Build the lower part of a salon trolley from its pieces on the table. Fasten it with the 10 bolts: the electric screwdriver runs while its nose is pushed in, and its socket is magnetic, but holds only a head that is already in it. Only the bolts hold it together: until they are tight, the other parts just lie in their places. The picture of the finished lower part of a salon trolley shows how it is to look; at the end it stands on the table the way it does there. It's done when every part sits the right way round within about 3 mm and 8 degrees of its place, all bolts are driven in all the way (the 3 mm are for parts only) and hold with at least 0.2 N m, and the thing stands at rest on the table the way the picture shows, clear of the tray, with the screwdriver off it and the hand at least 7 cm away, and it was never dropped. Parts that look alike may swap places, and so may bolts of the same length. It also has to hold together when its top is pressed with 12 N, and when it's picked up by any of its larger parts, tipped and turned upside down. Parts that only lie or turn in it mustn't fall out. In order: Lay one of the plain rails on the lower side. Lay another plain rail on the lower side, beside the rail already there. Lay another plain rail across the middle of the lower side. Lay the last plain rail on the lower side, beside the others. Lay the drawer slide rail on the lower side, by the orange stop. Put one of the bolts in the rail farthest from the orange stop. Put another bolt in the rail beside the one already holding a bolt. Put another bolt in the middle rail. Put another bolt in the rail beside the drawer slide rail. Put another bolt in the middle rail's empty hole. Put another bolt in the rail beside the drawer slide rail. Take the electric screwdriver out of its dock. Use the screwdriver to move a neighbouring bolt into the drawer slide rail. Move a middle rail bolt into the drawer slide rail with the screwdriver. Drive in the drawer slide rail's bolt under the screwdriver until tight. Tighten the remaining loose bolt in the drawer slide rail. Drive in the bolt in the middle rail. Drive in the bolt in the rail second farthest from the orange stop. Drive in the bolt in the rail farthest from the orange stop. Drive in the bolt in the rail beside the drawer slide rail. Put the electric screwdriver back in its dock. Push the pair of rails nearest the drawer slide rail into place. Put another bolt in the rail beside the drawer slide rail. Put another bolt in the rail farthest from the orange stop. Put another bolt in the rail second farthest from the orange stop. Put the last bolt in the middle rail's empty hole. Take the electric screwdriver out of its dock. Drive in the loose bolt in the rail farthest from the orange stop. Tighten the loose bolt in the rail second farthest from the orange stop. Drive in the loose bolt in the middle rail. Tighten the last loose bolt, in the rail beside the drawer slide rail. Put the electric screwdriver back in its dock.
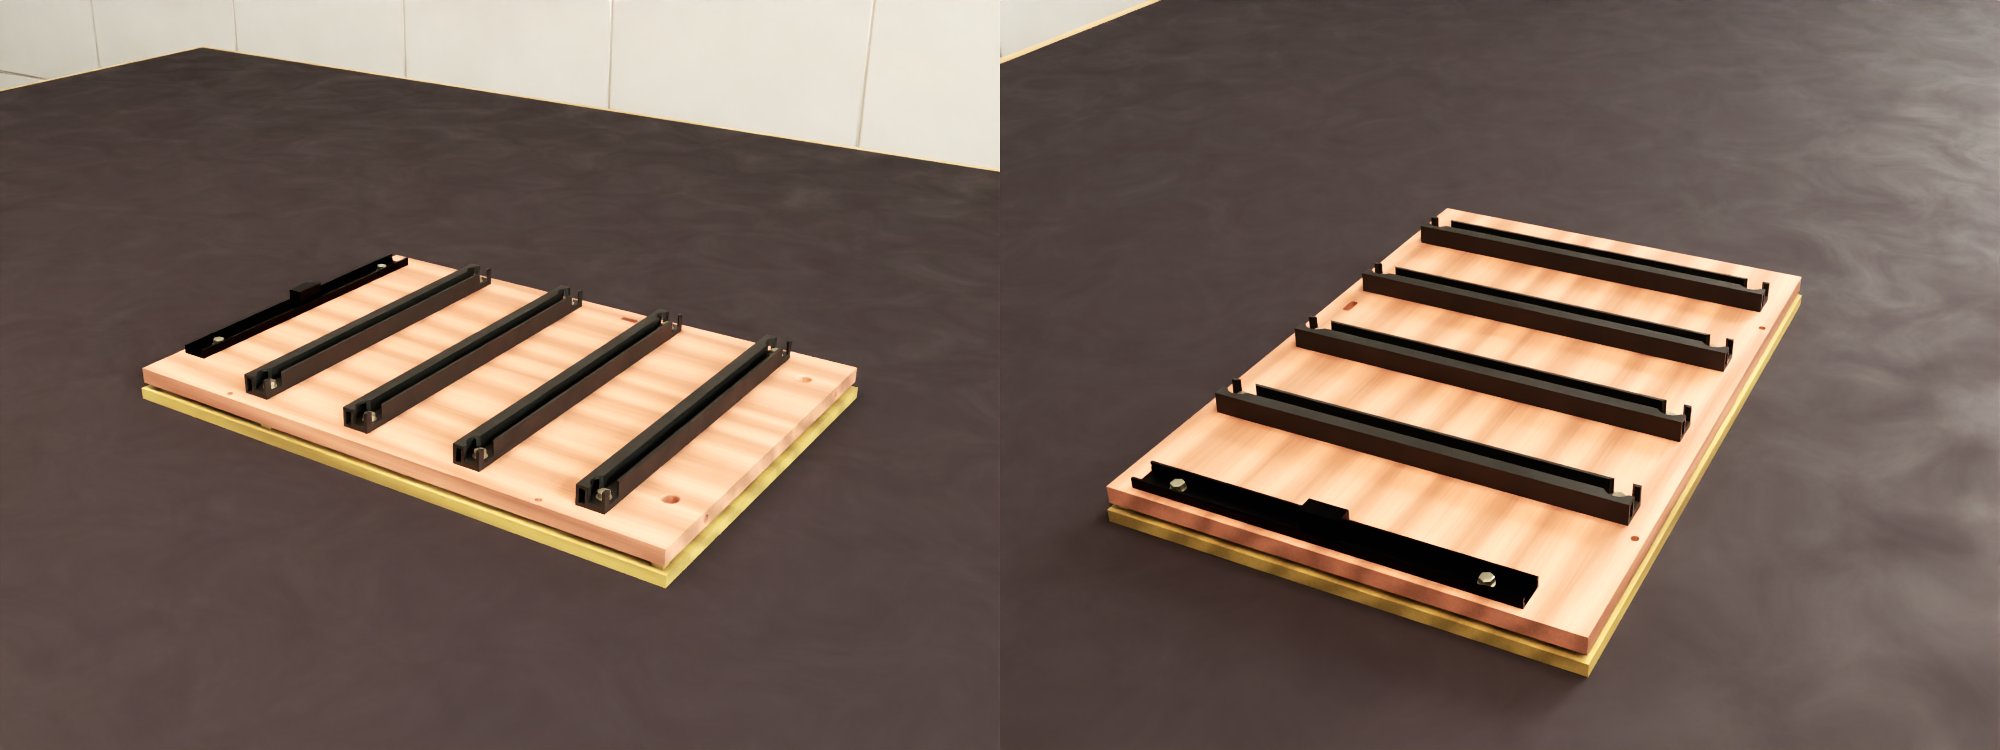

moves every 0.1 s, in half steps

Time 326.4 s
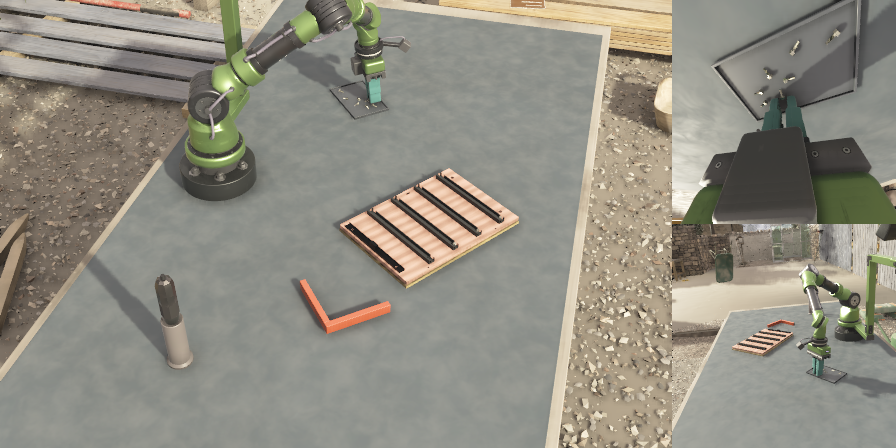C541 R518799710510600502475501597011e492704644

hold
hold
R500500500500500500497
hold
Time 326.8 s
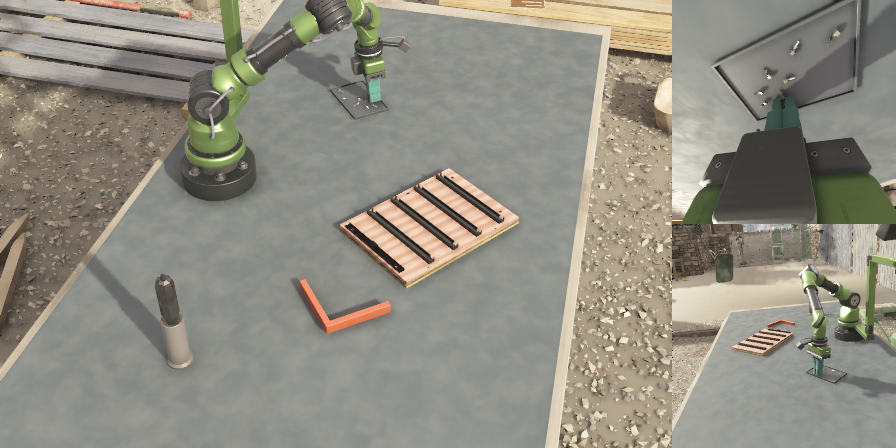C541 R518799710510600502475501597005e492704644

hold
R500500500500500500508
hold
hold
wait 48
